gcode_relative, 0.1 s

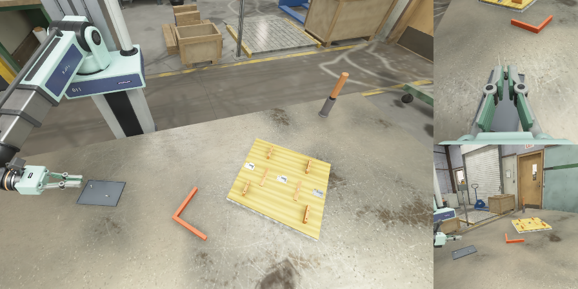R 616 -15 119, 11 93 -34, 99 -12 -1, 6. Base. Camera 1029 338 670, -61 16 -77, 26 96 -1

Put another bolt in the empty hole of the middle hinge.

G91 G1 X0.0 Y0.0 Z0.0 A0.0 B0.0 C0.0 S3.7
M100 (base) -1.3 9.4 0.0
